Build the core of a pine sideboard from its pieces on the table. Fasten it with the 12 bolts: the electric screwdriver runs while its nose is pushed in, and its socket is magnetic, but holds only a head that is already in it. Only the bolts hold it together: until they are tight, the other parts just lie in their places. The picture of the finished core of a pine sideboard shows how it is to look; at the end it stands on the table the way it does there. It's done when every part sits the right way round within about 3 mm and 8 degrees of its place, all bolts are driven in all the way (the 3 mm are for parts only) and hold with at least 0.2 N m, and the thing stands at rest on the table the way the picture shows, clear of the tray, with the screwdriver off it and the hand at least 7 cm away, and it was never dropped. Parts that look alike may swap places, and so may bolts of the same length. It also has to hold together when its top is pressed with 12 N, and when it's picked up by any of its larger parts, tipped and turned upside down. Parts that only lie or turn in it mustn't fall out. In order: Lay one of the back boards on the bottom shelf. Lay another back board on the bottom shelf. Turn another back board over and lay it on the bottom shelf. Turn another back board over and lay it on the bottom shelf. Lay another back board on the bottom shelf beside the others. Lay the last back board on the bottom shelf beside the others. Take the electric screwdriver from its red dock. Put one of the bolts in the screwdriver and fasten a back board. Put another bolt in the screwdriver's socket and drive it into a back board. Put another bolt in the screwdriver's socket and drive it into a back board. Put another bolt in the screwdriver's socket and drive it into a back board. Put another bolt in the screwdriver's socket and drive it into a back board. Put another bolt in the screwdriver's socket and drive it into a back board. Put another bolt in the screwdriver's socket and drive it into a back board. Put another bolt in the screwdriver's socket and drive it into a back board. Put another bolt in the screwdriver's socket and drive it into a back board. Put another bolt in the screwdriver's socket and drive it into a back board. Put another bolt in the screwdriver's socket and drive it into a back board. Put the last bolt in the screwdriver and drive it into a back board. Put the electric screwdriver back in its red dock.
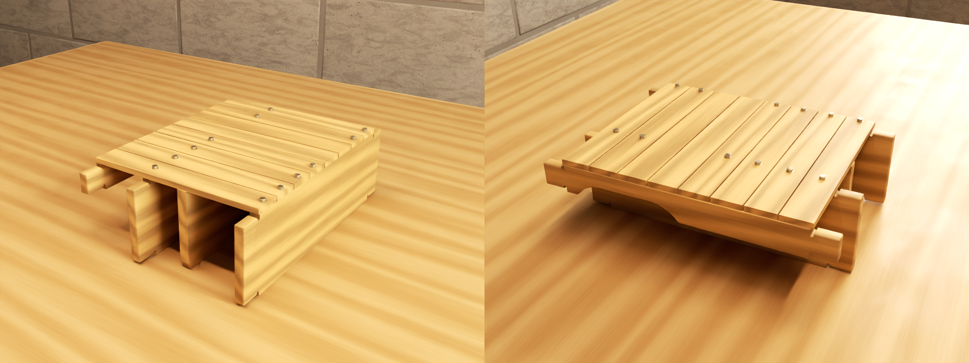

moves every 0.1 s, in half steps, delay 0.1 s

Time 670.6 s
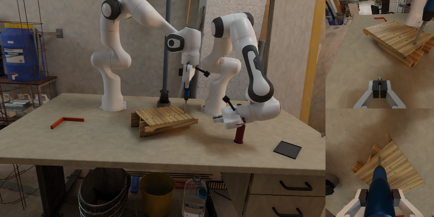C519 R536564527499600500474500403037e437469578 L566596490406531517517499599002e590485549

hold
hold
hold
hold
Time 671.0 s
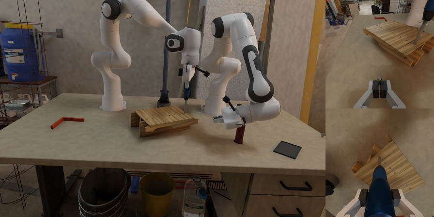C519 R536565527500600500474500403037e437469578 L566596490406531517517500598002e590485549

hold
hold
hold
R500508500
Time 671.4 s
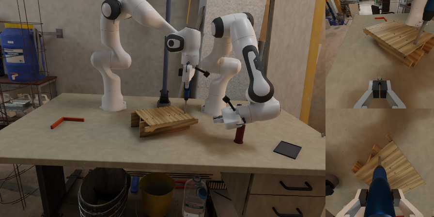C519 R536565527500600500474500403037e437469578 L566596490406531517517500598002e590485549

hold
hold
hold
hold
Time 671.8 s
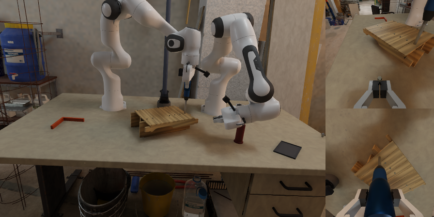C519 R536565527499600500474500403037e437469578 L566596490406531517517500598002e590485549

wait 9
R499506502498500499500
R501502510494500500500
R504496520486500502500
R509500535476500505500
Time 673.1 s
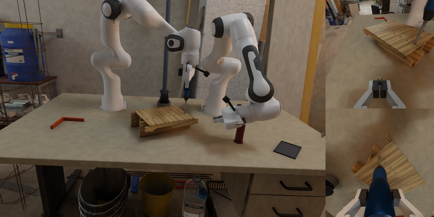C519 R536564528499600497474497404037e437468581 L566596490406531517517500598002e590485549

R512506546469500507500
R513508550466498511500
R512512546469498509500
R509510537475500508500
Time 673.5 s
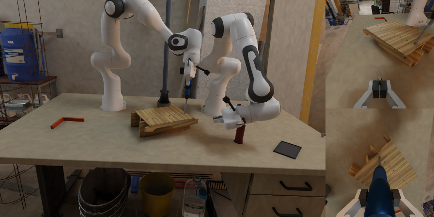C519 R539565538493596472475471408036e439467587 L566596489406531517517500598002e590485549

R506504527483500505500
R504490513
R502474501500498500500
R504456480506498492500
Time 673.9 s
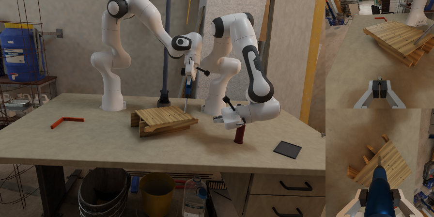C519 R540565542490592462476460411037e440467590 L566596490406531517517500598002e590485549

R508448458510498484500
R513454427514498477500
R514470404517496472500
R515478393518496469500
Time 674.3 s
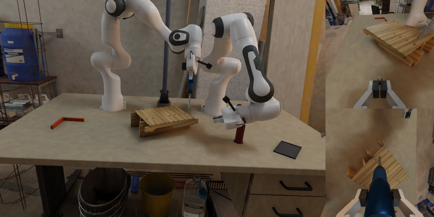C519 R542556531503595470474471408037e437467589 L566596490406531517517500598002e590485549

R517480390518496469500
R519480392518496469500
R517482392516496470500e490526419
R516484403514496471500
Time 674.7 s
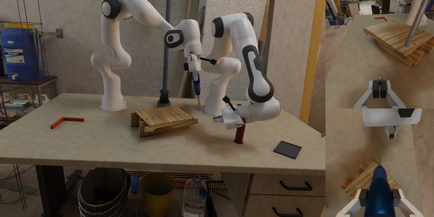C519 R546552508524596484473491404037e436471574 L566596490406531517517500598002e590485549

R513490421513498475500
R510500449509498483500
R506510473503498489500
R503508491500500494500
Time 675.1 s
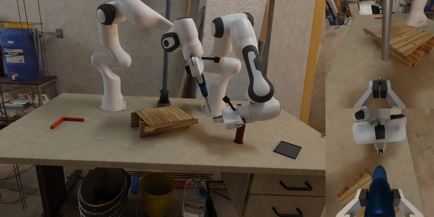C519 R548551494539592493475503403037e435476563 L566596490406531517517500598002e590485549

hold
hold
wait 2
R500498500
hold
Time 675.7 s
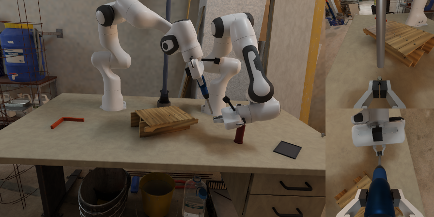C519 R548552493540591492475503403036e435476563 L566596490406531517517500598002e590485549

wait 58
R500502500
R502508499
R502516499
R504518501
R504518501
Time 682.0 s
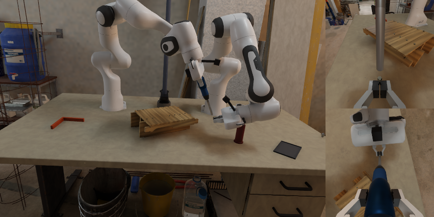C519 R548554493540591492475503403036e435477561 L566596490406531517517500598002e590485549

R504512501
R503508497500500500500
R503502497
R504502499
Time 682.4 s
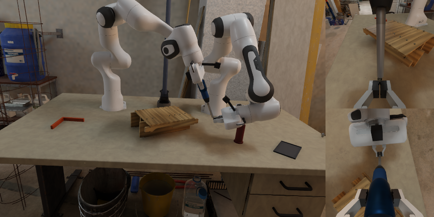C519 R550557493540591492475503403036e436478560 L566596490406531517517500598002e590485549

hold
R504500501
R504500499
R506500498 L498498501499500498500
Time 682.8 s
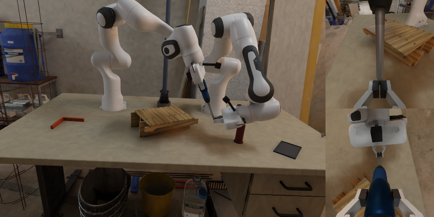C519 R550556492540591493475503403036e436478560 L566596490406531517517500598002e590485549

R504502499 L500496500497500490500
R502504501 L500496500496500480500
R502506501 L500496500495500476500
R502510499 L500496500495500476500
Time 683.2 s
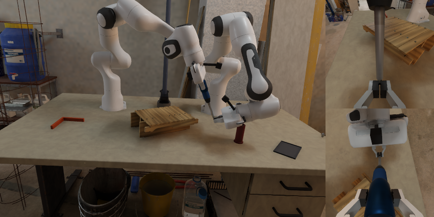C519 R550557492540591493475503403036e437479559 L566596489410540516517500599002e589481553

R504510499 L500496500497500482500
R504512499 L500494500498502488500
hold
R502506499 L498494499499500498500
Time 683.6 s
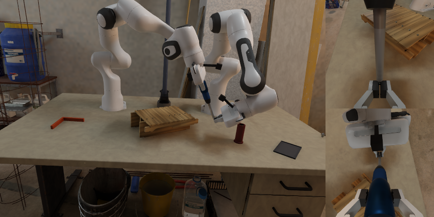C519 R551558492540591493475503403036e437479559 L567596489415551515517500598002e588479556

R498502501
R498498501
R498498501 L498496501
R500498500
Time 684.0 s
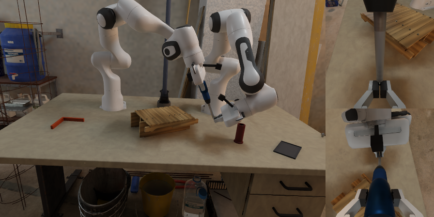C519 R551557492540591493475503403036e437479559 L567596489415551515517500599001e588479557

hold
hold
hold
hold
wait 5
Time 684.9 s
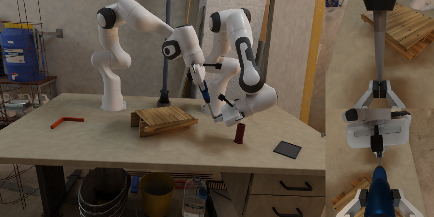C519 R550557492540591493475503403036e437479559 L567596489415551515517500599001e588479557

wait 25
R500500500
R500498500 L500498500500500500514
L500500500500500500509
hold
hold
hold
